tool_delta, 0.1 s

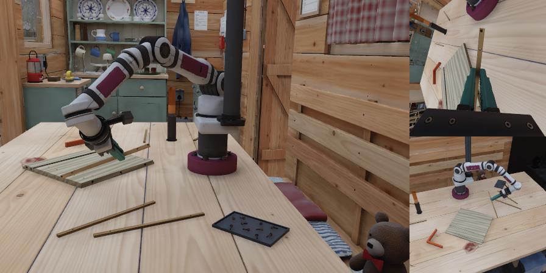R -227 279 995, 18 59 79, 32 73 -61, 8. Camera 1149, 1 22 98, 100 -2 0

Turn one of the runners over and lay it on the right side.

R482487531503514526492
